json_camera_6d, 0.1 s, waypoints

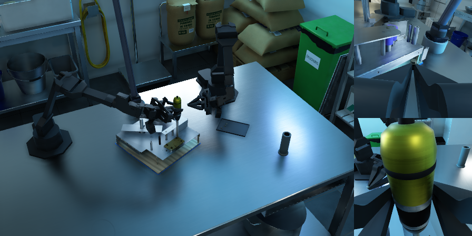R 7 -41 1761, 82 -6 57, 51 53 -68, 34. L 64 -63 1977, -95 20 25, 3 -72 69, 2. Camera 1308, -1 -78 -63
{"right": {"position": [0.007, -0.041, 1.761], "rotation": [0.266, -0.843, -0.467, 0.506, 0.535, -0.677], "gripper": 0.034}, "left": {"position": [0.064, -0.063, 1.977], "rotation": [-0.321, -0.665, -0.674, 0.035, -0.720, 0.693], "gripper": 0.002}}

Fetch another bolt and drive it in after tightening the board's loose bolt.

{"right": {"position": [0.007, -0.061, 1.745], "rotation": [0.264, -0.846, -0.462, 0.508, 0.530, -0.680], "gripper": 0.029}, "left": {"position": [0.050, -0.074, 1.960], "rotation": [-0.193, -0.746, -0.637, 0.029, -0.653, 0.757], "gripper": 0.000}}
